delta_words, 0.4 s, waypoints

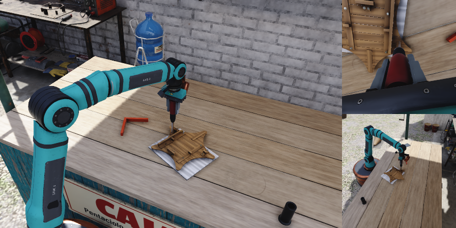R 26 807 1085, 0 100 -1, -88 0 48, 34. Base. Camera 1732, 1 61 79, 100 -2 0

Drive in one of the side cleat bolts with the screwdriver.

R right 1 down 3 tipaway 0 close 10 B500500500
